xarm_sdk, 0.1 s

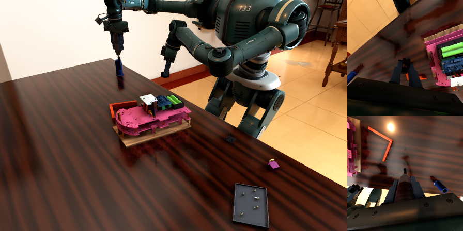R 446 -403 253, 0 0 -100, 34 -94 0, 31. L 326 -181 166, 18 -18 -97, 70 71 0, 18. Base. Camera 1026 766 634, -53 -68 -51, -79 62 0
right.set_servo_cartesian([446.0, -402.5, 253.1, -179.9, -0.3, 20.1])
right.set_gripper_position(243)
left.set_servo_cartesian([326.5, -180.6, 165.9, -179.8, 14.8, 135.4])
left.set_gripper_position(142)
base.move(0.0, 0.0, 0.0)

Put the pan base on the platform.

right.set_servo_cartesian([445.9, -402.5, 254.0, -179.9, -0.3, 20.1])
right.set_gripper_position(2)
left.set_gripper_position(2)
base.move(0.0, 25.6, -0.1)
